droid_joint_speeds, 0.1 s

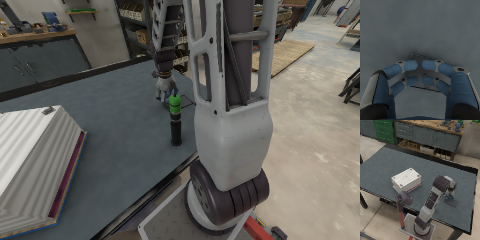R joints 19 18 119 -5 38 63, 766 -165 29, 6 -7 -100, 20 -98 9, 7, tips 18 -11 131, 18 12 130, -18 11 131, -18 -11 131. Torso joints 220. Base. Camera 311 138 433, 53 -45 -72, -65 -76 0

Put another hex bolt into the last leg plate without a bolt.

[0.00, 0.05, 0.02, -0.22, -0.04, 0.35, 0.95, 0.000, 0.000, 0.000, 0.000, 0.000, 0.000, 0.000, 0.000, 0.000, 0.000, 0.000, 0.000, 0.000, 0.000, 0.000, 0.00]
